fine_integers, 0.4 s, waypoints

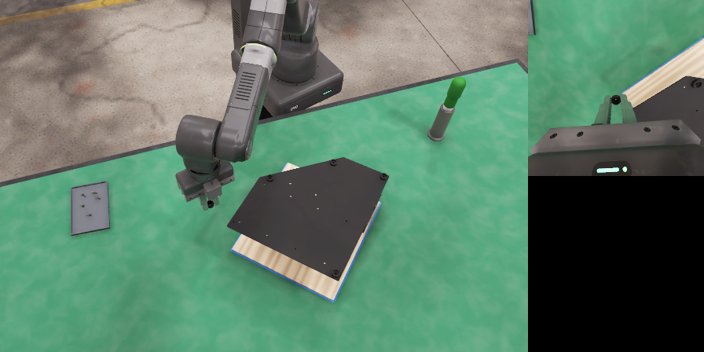R 450 -501 162, -1 0 -100, 5 100 0, 16. Camera 996 -699 1057, -49 31 -81, 53 85 0
45046,-50078,16218,-737,-31290,2,1646

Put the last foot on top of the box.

50199,-47479,17872,-708,-31330,-61,1052
